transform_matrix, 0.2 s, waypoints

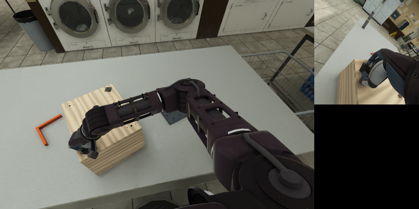R 411 104 195, -3 2 -100, 49 87 0, 11, tips 15 23 90, 15 56 91, 5 36 62, -8 34 55, -18 33 50. Base. Head -26 51. Camera 119 -34 711, 56 -27 -78, -44 -90 0
matrix: -0.870 0.492 -0.033 0.411 0.492 0.871 0.017 0.104 0.037 -0.001 -0.999 0.195; gripper: 0.011; thumb: 0.015 0.023 0.090; index: 0.015 0.056 0.091; middle: 0.005 0.036 0.062; ring: -0.008 0.034 0.055; little: -0.018 0.033 0.050
base: 0.000 0.000 0.000
head: -0.450 0.897

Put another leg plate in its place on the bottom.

matrix: -0.870 0.492 -0.027 0.417 0.492 0.871 0.012 0.101 0.030 -0.003 -1.000 0.211
head: -0.448 0.897
